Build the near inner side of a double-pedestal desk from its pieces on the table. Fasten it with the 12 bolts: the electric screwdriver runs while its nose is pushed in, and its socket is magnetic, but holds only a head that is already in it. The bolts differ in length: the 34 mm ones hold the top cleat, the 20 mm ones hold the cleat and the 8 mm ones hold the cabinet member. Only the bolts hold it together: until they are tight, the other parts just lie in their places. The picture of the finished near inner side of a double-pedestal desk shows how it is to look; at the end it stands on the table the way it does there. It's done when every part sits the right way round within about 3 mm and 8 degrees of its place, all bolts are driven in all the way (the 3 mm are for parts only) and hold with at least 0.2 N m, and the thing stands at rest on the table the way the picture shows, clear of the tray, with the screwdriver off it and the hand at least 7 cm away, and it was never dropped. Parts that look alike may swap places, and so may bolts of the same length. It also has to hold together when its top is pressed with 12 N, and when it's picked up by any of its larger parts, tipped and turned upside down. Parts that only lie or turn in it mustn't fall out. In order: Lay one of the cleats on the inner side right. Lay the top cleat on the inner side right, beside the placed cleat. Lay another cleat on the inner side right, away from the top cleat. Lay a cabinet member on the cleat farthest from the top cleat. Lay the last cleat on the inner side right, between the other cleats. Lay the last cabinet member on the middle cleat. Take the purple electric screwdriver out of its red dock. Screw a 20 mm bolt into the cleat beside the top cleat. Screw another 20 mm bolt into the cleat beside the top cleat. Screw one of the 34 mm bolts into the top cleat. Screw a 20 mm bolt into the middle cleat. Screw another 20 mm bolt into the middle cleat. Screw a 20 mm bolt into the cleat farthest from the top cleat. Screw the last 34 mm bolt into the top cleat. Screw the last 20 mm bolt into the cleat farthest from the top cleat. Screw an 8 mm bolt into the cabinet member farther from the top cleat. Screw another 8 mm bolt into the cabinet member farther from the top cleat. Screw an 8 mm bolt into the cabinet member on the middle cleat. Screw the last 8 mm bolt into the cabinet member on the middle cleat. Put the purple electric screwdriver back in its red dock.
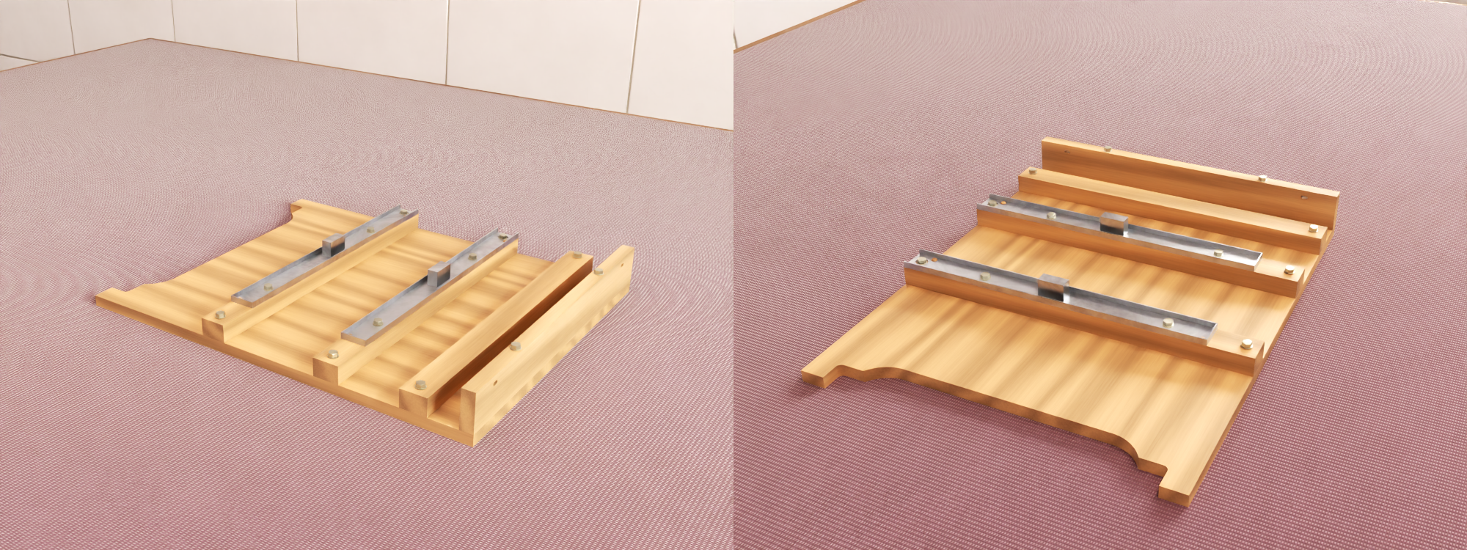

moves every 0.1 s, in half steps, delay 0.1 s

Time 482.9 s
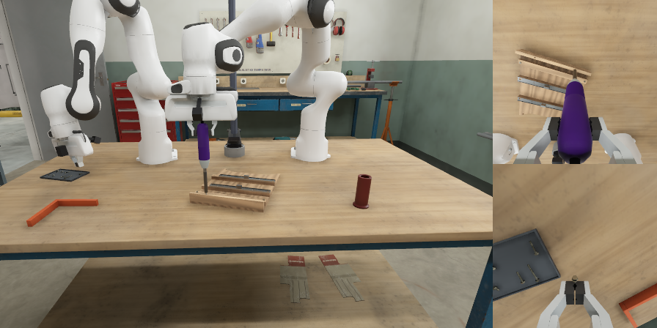C520 R348593501518598496582483445002e383447543 L472551451500600500400500497034e555458528

R590484448504526475500
R595488451507526477500
R594490453507524477500 L502508499
R592488454507522477500
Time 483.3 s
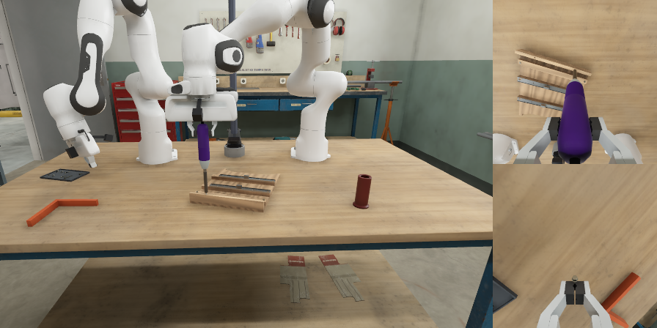C520 R367590491532595496566474429002e389445543 L472552451500600500400500497034e555458528

R593484456509522476500
R596484459511522475500 L501508502
R596486459511522475500
R598486460511520477500
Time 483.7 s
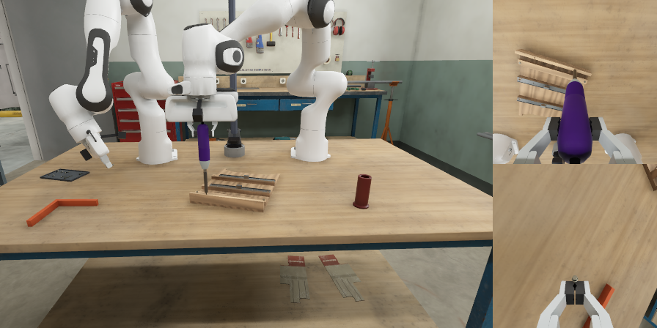C520 R390587481549587495546470416002e394445542 L472552451500600500400500497034e555458528

R598484464513518477500 L500508500
R599484468513518477500 L500510500
R598484473514518474500
R599484475515516476500
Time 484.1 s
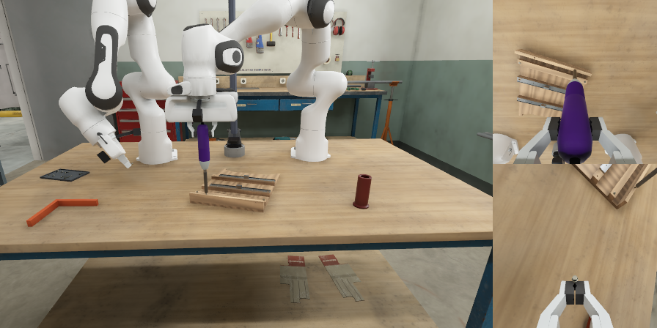C520 R410583474561579496529473408002e396446539 L472552451500600500400500497034e554459528

R598486477517514475500 L503508501
R601488480517514475500
R604492482519514476500
R606494487519514476500
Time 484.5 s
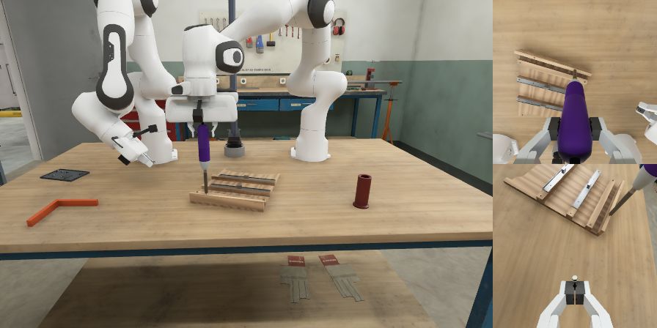C520 R431581470573568499515482403002e398447535 L472552451500600500400500497034e555458528

R605494492521512476500 L500510500
R597492494519510476500
R587490496518508479500
R570488495514508485500e499510479
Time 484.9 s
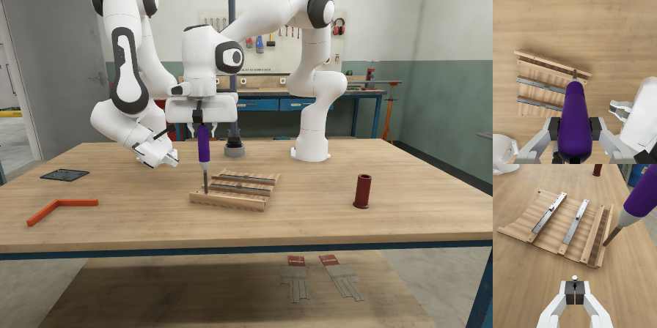C520 R449579469582557502507493400002e399449530 L472552451500600500400500497034e554459528

R548490498511504488500 L503510501
R527492499506502492500
hold
hold
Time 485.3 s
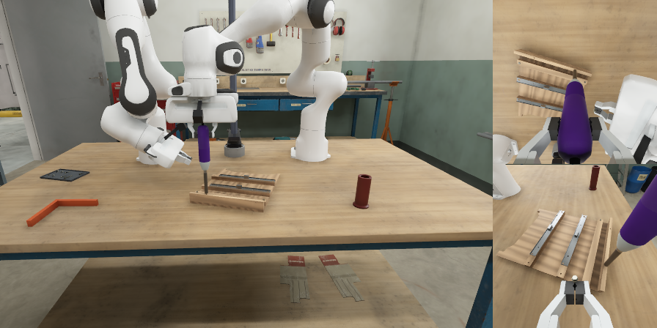C520 R459577469586551503504500400002e399451527 L472553451500600500400500497034e555459528

R500502500 L501510502
hold
hold
hold
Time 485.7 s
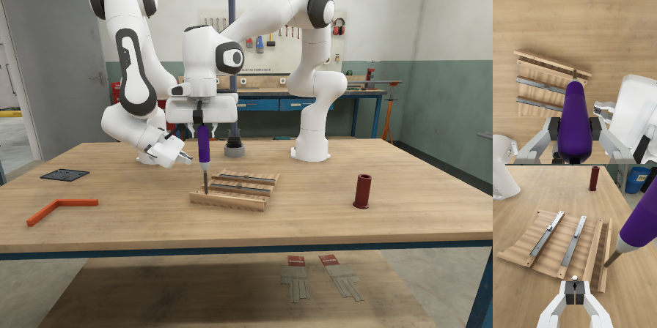C520 R459578469586551503504500400002e399451526 L472553451500600500400500497034e554459528

L502510499
hold
hold
hold
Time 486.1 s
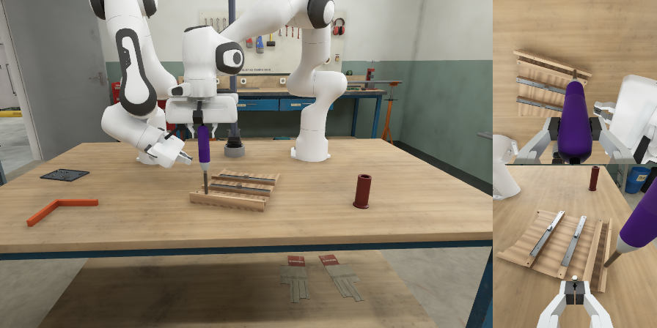C520 R459578469586551503504500400002e399451526 L472553451500600500400500497034e554459527

hold
L500510500
hold
L503510501
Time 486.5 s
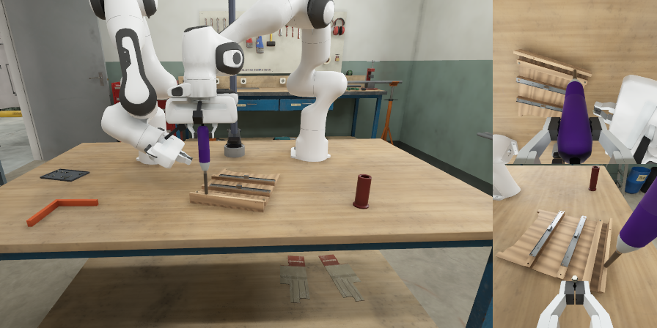C520 R459578469586551503504500400002e399451526 L472553451500600500400500497034e554459527

hold
hold
hold
hold
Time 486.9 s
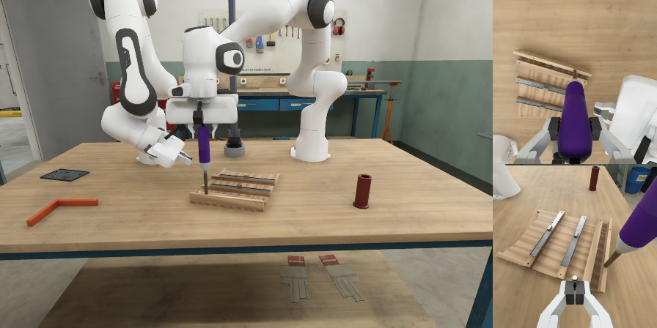C520 R459578469586551503504500400002e399451526 L472553451500600500400500497034e554459527

L500510500
hold
hold
L503508501
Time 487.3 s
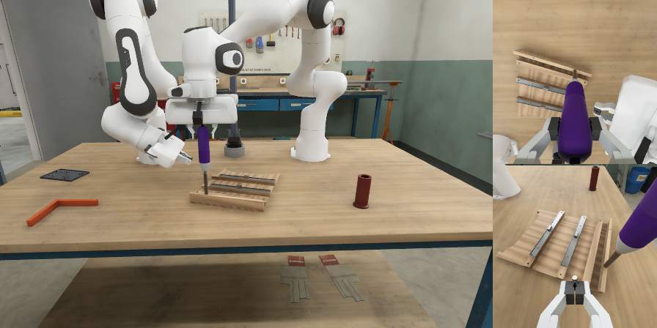C520 R459578469586551503504500400002e399451526 L472553451500600500400500497034e554459527

hold
hold
hold
hold
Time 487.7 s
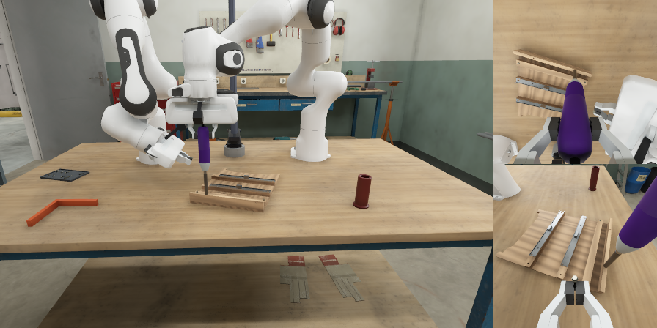C520 R459578469586551503504500400002e399451526 L472554451500600500400500496034e554459527

hold
hold
hold
hold
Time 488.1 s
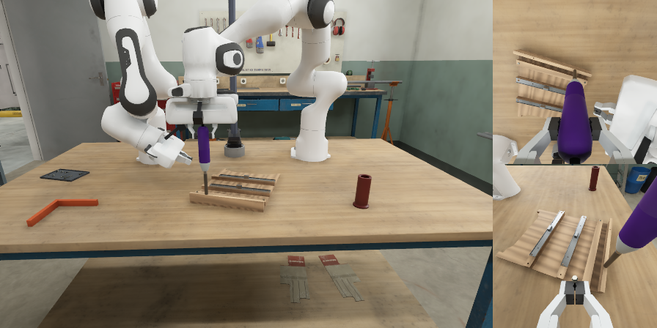C520 R459578469586551503504500400002e399451526 L472553451500600500400500497034e554459527

hold
hold
hold
hold
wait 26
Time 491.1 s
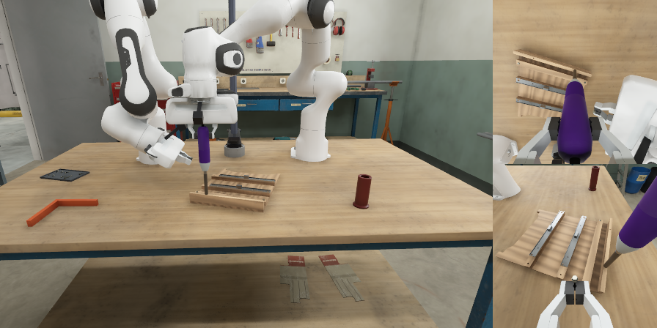C520 R459578469586551503504500400002e399451526 L472553451500600500400500497034e554459527

hold
hold
hold
hold
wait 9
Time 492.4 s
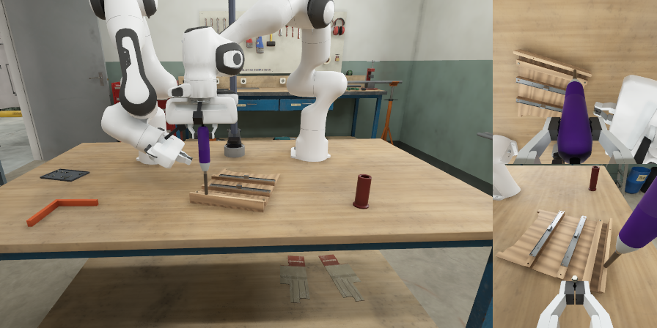C520 R459578469586551503504500400002e399451526 L472553451500600500400500497034e554459527

hold
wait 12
L501506502
L503502501
L504500499501500502500
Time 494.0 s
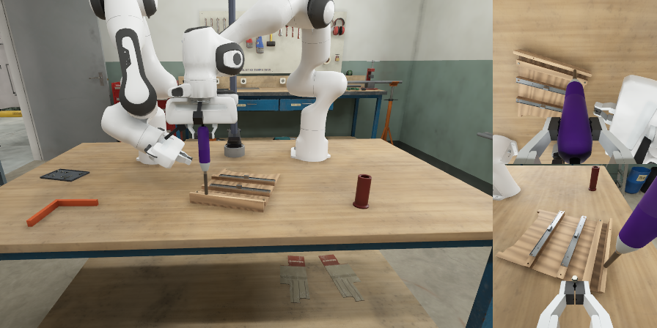C520 R459578469586551503504500400002e399451526 L472553451500600500400500497034e554459527

L508500491506500504500
L511502482511500507500
L517504471518500511500
L523504463523500513500
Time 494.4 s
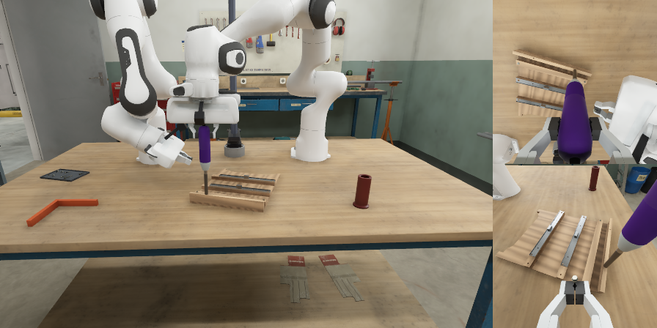C520 R459578469586551503504500400002e399451526 L474553449497600504400497497034e555459526

L528508457527500516500
L529510454527498516500
L527514455527498516500
L526516457525498517500
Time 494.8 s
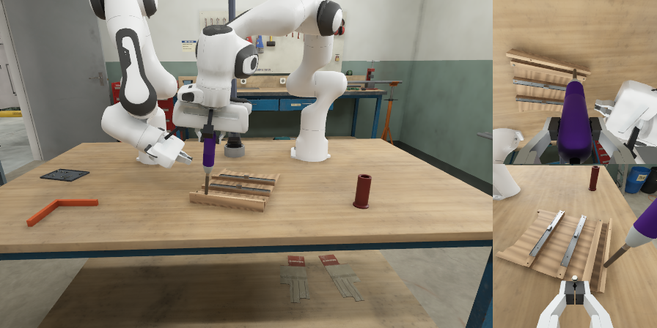C520 R459578469586551503503500400002e400451527 L479555440484595526401485495034e559468514

L523514463522500514500
L521510469517498511500
L516500478511498509500
L514486487504498507500
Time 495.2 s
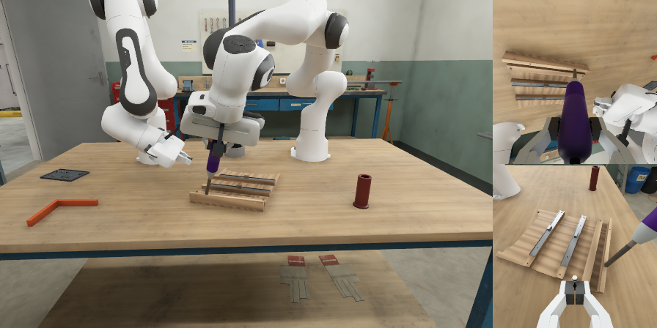C520 R459578469586551503504500400002e400451526 L484557433476589540403477492034e561474507

L515470506498500505500
L517460524491498503500
L523456549483496506500
L526456569477496508500
